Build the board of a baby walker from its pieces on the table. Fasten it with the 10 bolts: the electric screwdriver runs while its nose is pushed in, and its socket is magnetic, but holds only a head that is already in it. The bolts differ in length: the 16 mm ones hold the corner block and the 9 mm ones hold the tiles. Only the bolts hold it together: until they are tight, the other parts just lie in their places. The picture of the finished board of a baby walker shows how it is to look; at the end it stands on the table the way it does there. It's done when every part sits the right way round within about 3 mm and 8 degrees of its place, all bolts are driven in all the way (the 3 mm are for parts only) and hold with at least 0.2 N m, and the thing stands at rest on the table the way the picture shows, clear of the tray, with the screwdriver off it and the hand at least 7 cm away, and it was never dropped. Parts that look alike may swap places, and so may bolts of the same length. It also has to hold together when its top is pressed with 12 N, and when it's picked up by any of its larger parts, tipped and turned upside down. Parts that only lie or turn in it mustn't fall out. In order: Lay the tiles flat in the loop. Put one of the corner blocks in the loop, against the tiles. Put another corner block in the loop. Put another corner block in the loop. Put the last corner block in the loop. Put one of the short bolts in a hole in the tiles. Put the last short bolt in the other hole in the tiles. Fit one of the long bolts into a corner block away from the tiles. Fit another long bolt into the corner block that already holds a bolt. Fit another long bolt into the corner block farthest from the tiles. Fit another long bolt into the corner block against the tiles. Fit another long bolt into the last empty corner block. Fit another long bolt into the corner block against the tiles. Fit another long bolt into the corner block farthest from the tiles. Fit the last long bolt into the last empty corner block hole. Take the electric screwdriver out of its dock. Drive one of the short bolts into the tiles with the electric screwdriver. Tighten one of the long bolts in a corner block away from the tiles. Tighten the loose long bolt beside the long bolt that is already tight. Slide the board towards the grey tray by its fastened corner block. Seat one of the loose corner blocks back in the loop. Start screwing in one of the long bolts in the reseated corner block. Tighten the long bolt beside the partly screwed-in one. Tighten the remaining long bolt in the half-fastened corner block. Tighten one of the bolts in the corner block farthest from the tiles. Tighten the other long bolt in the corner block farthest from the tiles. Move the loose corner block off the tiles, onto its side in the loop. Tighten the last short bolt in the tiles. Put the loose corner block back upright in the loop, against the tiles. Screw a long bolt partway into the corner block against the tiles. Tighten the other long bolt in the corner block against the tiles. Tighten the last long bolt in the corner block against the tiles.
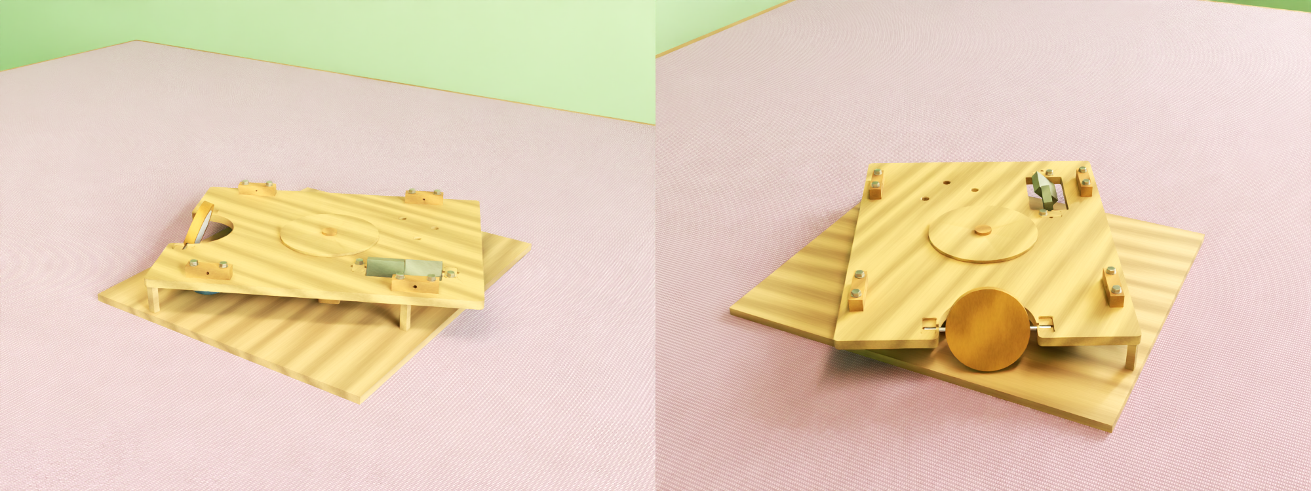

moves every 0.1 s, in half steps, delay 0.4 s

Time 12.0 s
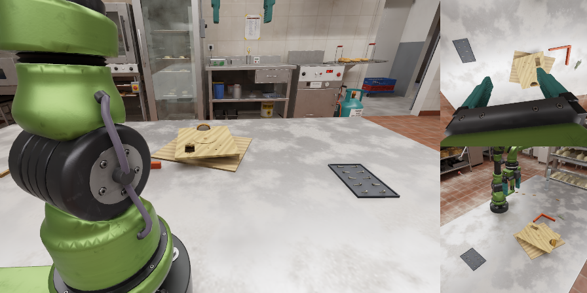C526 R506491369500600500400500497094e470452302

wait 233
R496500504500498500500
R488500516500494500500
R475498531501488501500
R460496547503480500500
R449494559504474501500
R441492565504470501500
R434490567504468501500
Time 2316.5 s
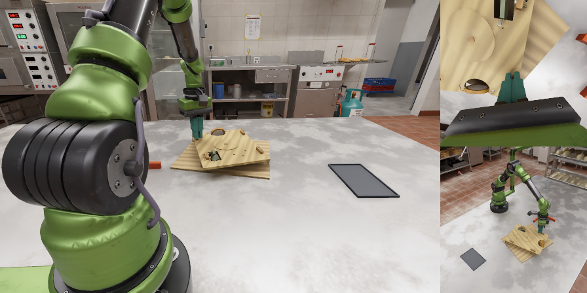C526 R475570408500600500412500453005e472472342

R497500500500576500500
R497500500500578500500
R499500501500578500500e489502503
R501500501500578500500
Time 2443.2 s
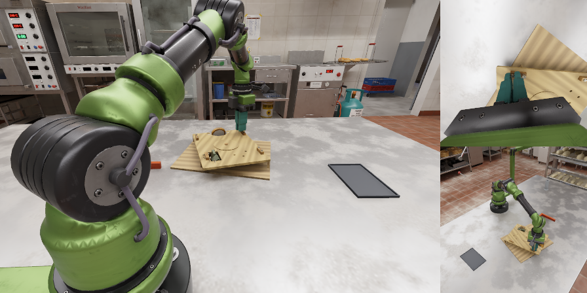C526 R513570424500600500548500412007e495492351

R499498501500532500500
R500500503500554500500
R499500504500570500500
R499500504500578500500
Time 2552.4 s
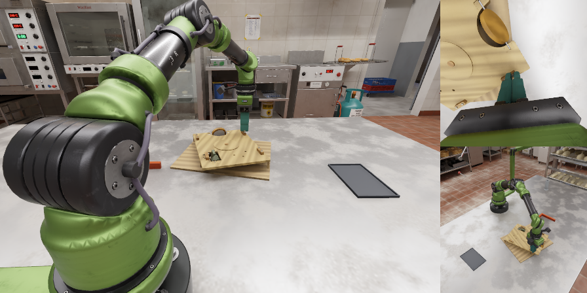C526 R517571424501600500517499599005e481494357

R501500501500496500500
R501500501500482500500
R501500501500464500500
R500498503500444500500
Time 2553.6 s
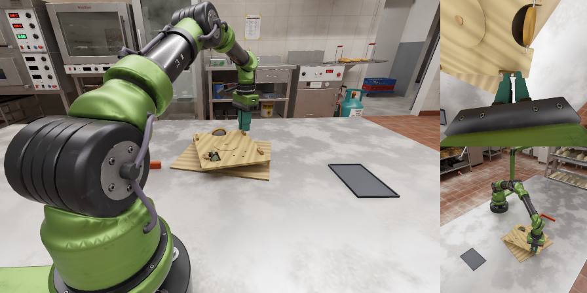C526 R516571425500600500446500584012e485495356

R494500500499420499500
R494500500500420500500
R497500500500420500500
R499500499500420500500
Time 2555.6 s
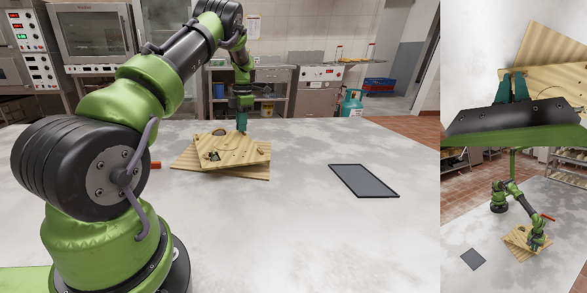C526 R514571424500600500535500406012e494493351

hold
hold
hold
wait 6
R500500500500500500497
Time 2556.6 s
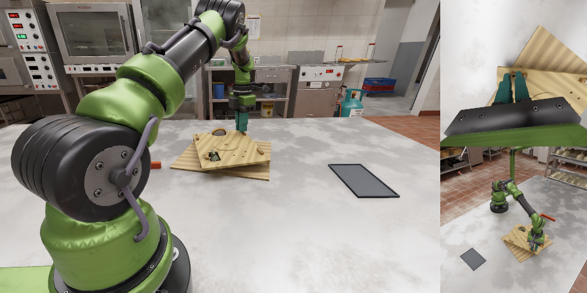C526 R514571423500600500548500412012e495493351

R500500500500500500508
hold
hold
R500500500500500500497
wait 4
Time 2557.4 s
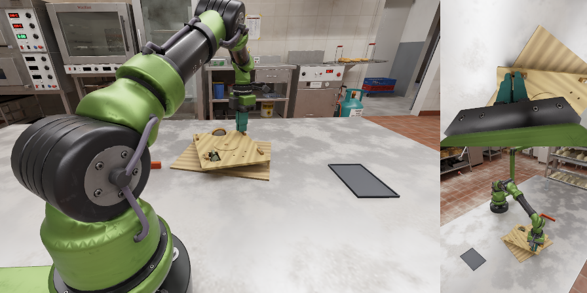C526 R514571423500600500548500412008e495493351

hold
hold
R499500501500510500500
R500500503500526500508
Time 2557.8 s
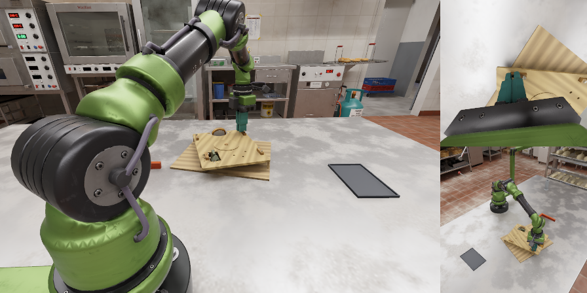C526 R514571423500600500548500412005e495493351

R500500503500546500500
R499498504501566499500
R499498504501576499500
R499498504501580501500
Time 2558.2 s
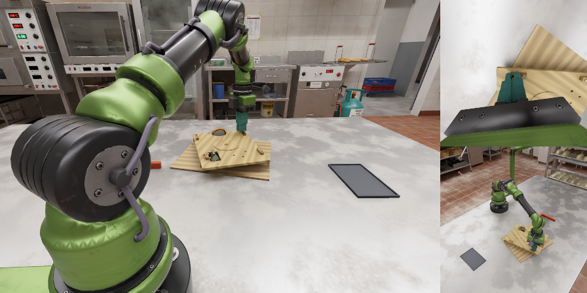C526 R514571423500600500543499410005e495493351

R500500506501580501500
R500500506500580500500
R500500506500580500500
R502500504500580500500
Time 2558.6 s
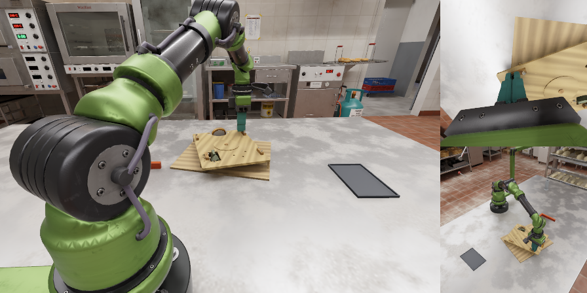C526 R514571424501600500496500400005e493493352

R503500503500580500500
R504500504501580499500
R504500504501580499500
R506498503503580500500
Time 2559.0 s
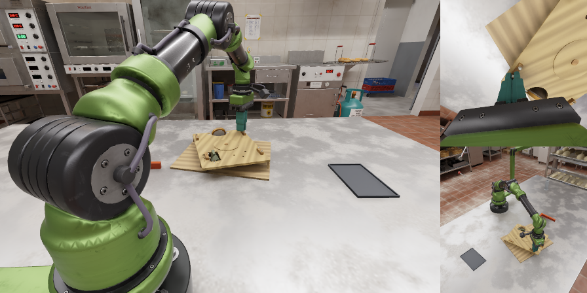C526 R514571425500600500441500419005e491493353

R506498503503580500500
R507498504500580500500
R507500501500578500500
R507500498501580499500
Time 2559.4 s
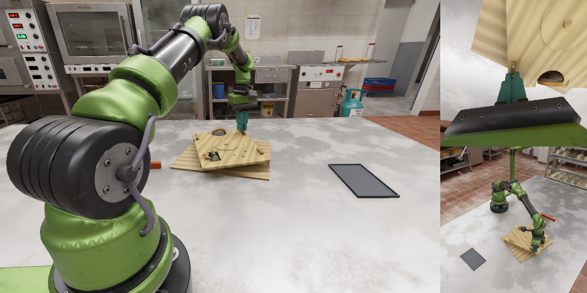C526 R514571425500600499406500466005e489494355

R506500497501580499500
R504500498500580500500
R504500498500580500500
R503500497500580500500
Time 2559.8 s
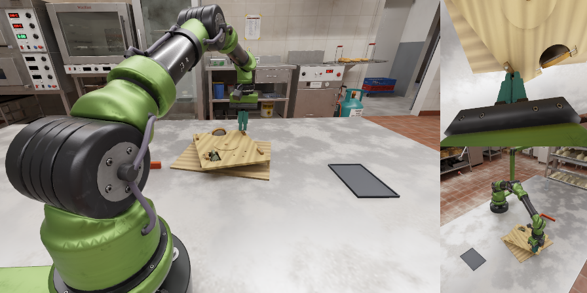C526 R515571426500600500403500524005e487495356

R501500496500580500500e496496499
R503500494500580500500
R501500496500580500500
R501500496500580500500
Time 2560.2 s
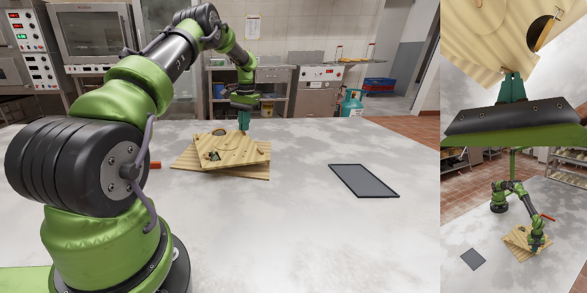C526 R516571425500600500433500574005e485495356

R500500497500570500500
R500500497500554500514
R499500499500532500506
R497500500500514500500
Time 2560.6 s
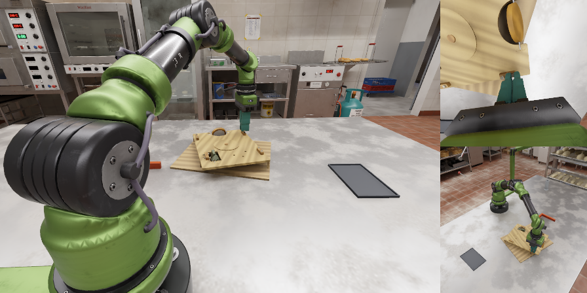C526 R517571424501600500485500599006e484494356

R499500501
hold
R503500500500488500500
R501500501500472500500
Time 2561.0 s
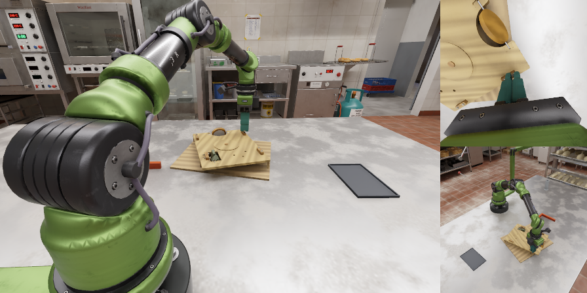C526 R517571424500600500519500598011e482494357

R500500503500452500500
R500500503500434500500
R500500503500424500500
R499500504500422500500
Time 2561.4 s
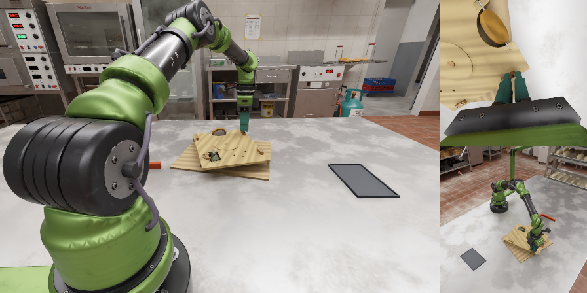C526 R517571424500600500514500599011e482494357

R497500503500420500500
R497500503500420500500
R497500503500420500500
R494502503499420499500
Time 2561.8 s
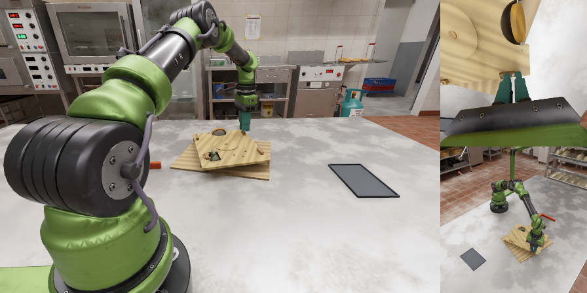C526 R517571425500600500466500594011e484494356

R494500503499420499500
R496500502500420500500
R497500500500420500500
R497500500500420500500
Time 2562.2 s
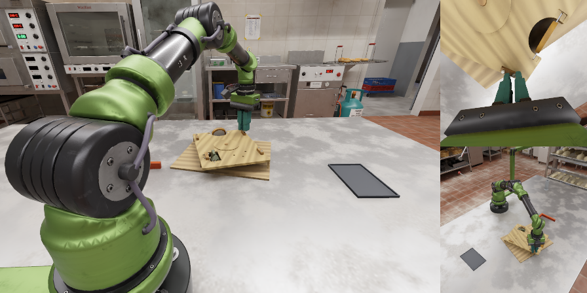C526 R516571425500600500419500559011e486494356

R497498500500420500500
R496498499500420500500
R496500499499420499500
R496500499499420499500
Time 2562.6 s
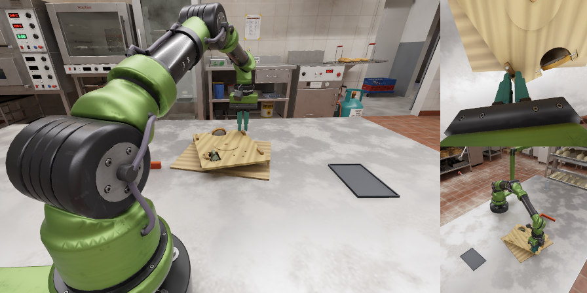C526 R515571426500600500400500504011e488494355

R497500497499420501500
R497500497499420501500
R498502496500420500500
R498502496500420500500
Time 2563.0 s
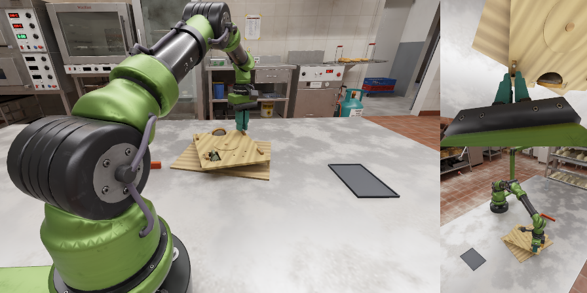C526 R514571425501600500415501448011e489494354

R500500497500420500500
R498500496500420500500
R500500494500420500500
R501498496500420500500
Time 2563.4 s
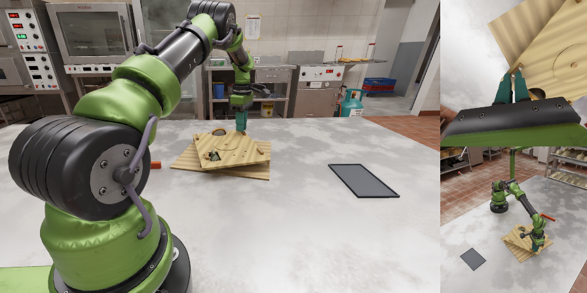C526 R514571425500600500458500409011e491493353

R500500497500432500500
R500500497500448500500
R499500499500466500500
hold
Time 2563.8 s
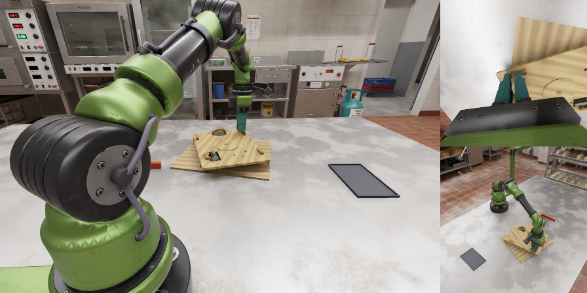C526 R514571424500600500516500401011e494493351

hold
hold
hold
hold
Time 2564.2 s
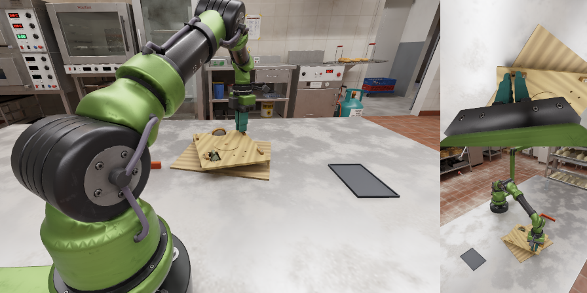C526 R513571423500600500548500412011e495492351

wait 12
R500500500500510500500
R501500501500522500500
R501500501500538500500
R500502503500550500500
R500502503500556500500
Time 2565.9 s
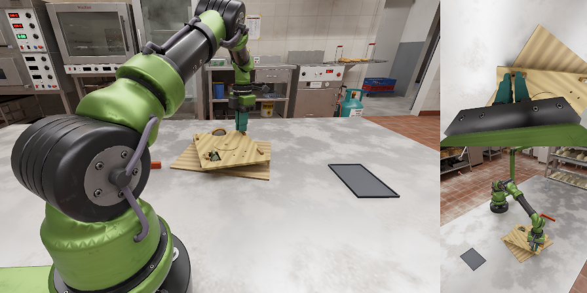C526 R513571423500600500547500412011e495492351

R500502503500558500500
R500500503500558500500
R499498504500558500500
R499500504500558500500
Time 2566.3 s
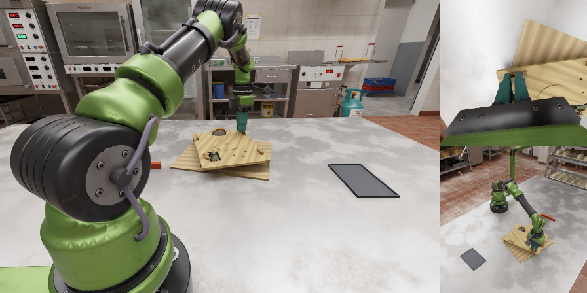C526 R514571424500600500519500402011e494493351

R500500503500558500500
R501500501500558500500
R500500503500558500500
R501500501500548500500
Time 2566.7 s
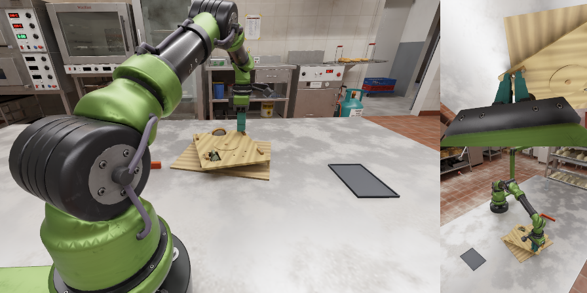C526 R514571425500600500476500403011e492493352

R501500501500536500500
R503500500500520500500
R501500499500508500500
R504500496
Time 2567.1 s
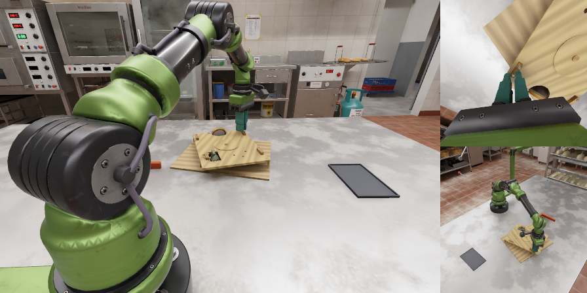C526 R514571425500600500438500421011e491494353

R504498496
R503500497
R501500499
hold
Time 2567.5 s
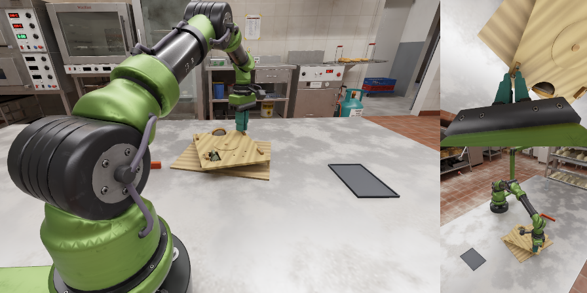C526 R514571425500600500428500430011e490494354

R501500499
hold
hold
hold
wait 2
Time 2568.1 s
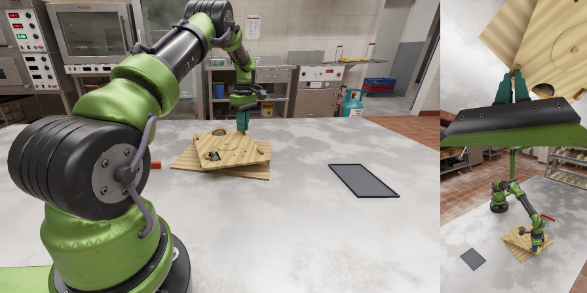C526 R515571424500600500429500430011e490493353

hold
hold
hold
hold
hold
R500500500500500500489
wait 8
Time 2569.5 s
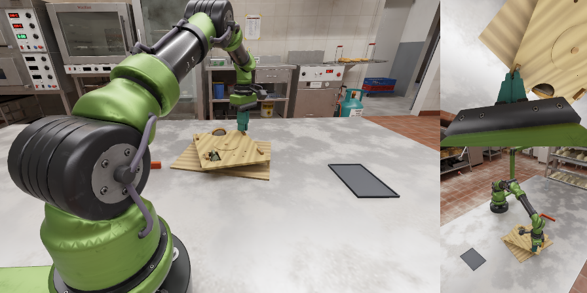C526 R515571424500600500429500430005e491493353

hold
hold
hold
hold
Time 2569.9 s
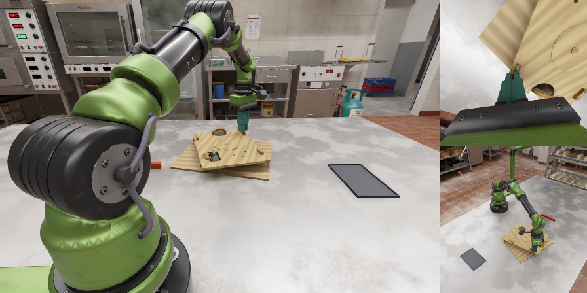C526 R515571424500600500429500430005e491493353

R499502499
R499506499
R500508497
R498512496
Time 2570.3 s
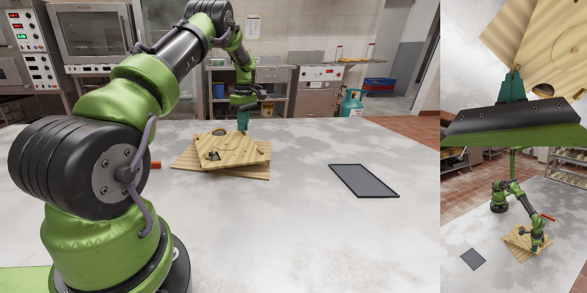C526 R515571424500600500429500430005e491493353

R498514496
R500518494
R500522492
R500522492
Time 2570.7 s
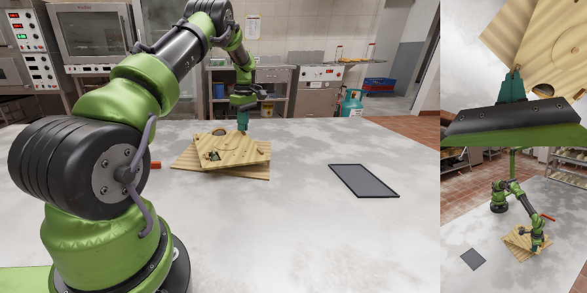C526 R515571424501600500429501430005e490493353

R500524492
R500526492
hold
hold
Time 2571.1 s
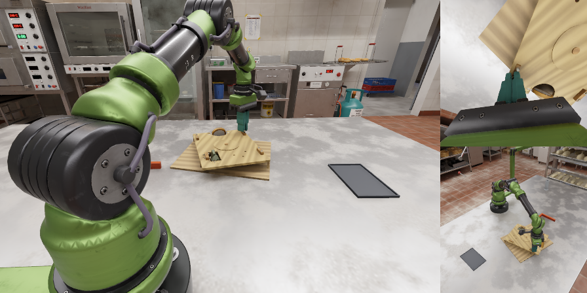C526 R515571424501600501429502430005e490492353

hold
hold
hold
R500528492
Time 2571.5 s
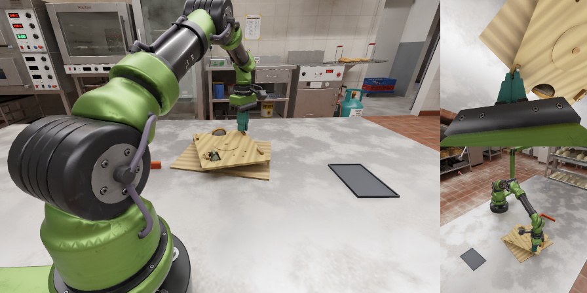C526 R515571424501600501429502430005e490492352

R501530490
R501532490
R498536490
R498538490
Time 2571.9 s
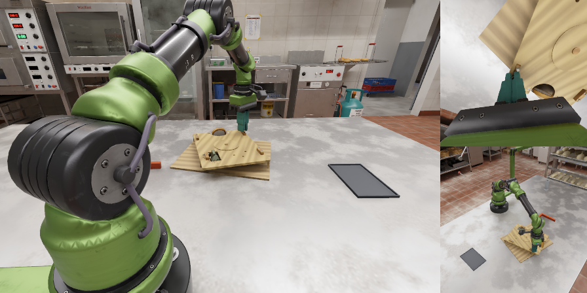C526 R515571424501600501429502430005e490492352

hold
hold
hold
hold
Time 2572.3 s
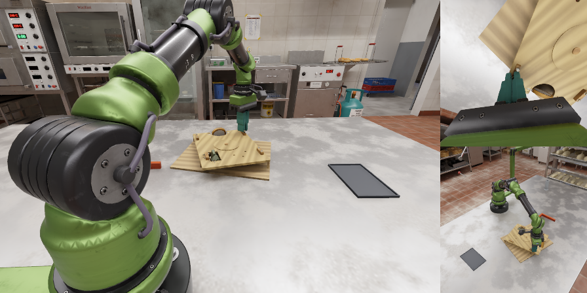C526 R515571424501600502429502430005e490492352

hold
R498538490496508502500
R498538490496518502500
R498538490496526502500
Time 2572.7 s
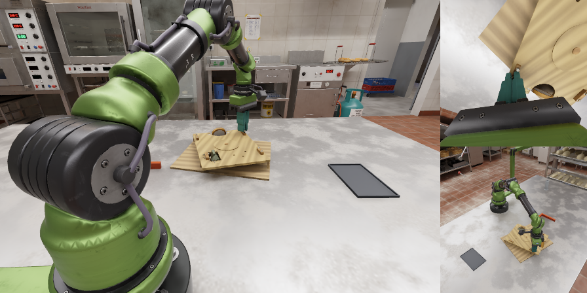C526 R515571424501600502429502430005e490492352

R500538492496530502500
R498538490496530502500
R498538490496530502500
R498538490496530502500
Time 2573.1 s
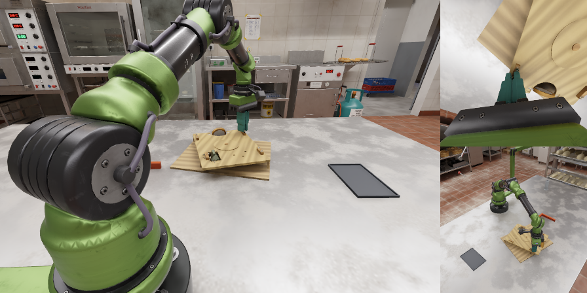C526 R515571424501600502423502436005e490491352

R497538492494530503500
R497538492494532503500
R498538490496532502500
R498538490496530502500
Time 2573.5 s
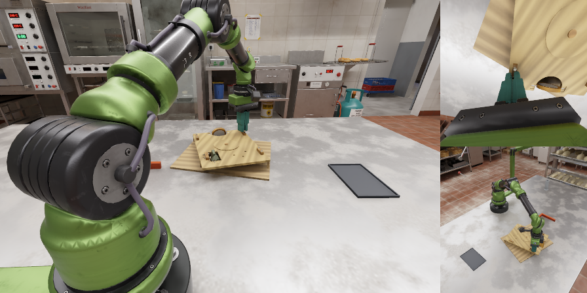C526 R515571424501600502412502453005e489491353

R497538492496528502500
R497538492496530502500
R497538492496530502500
R497538492496530502500
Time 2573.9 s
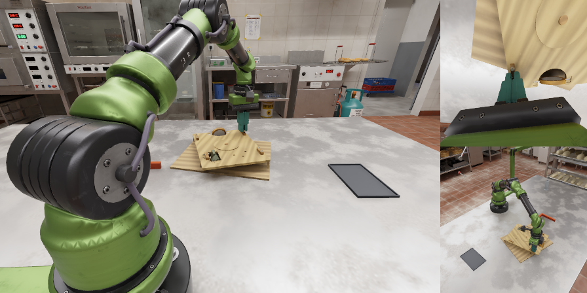C526 R515571424501600502404501473005e488491353

R497538492496530502500
R497538492496530502500e506516505
R497538492496530502500
R497538492496530502500
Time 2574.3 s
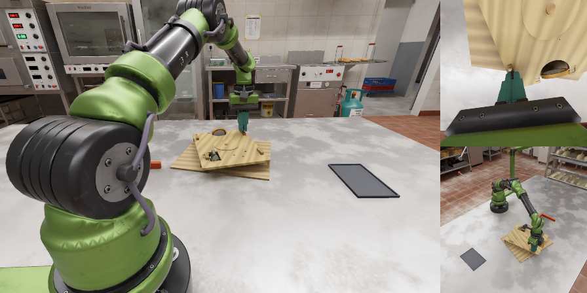C526 R515571424501600502400501493005e487491353

R497538492497530503500
R497538492497532503500
R497538492496532502500
R497536492494524503500
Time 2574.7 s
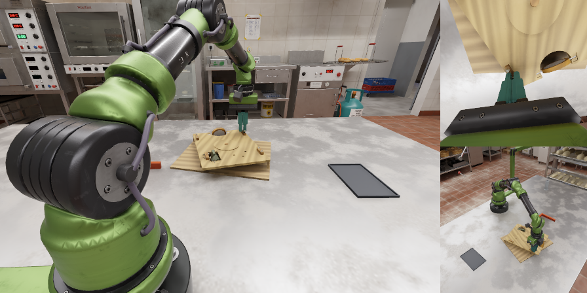C526 R515571424501600502401501514005e487491353

hold
hold
hold
R497536492496502502500
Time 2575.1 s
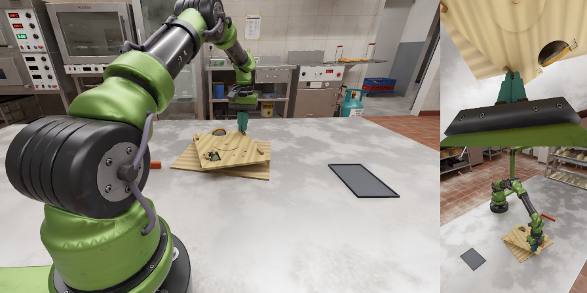C526 R515571424501600502406501534005e486491354

hold
hold
hold
R498532493
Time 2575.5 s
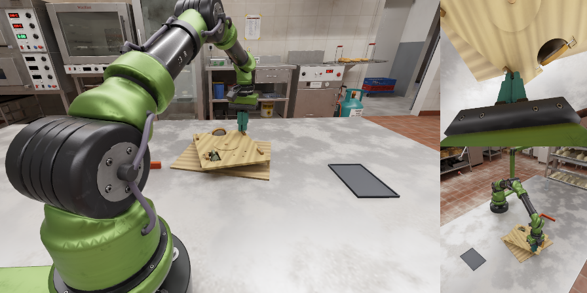C526 R515571424501600502407500536005e487492354

R498528493
R498522493
R498518496
R498514496
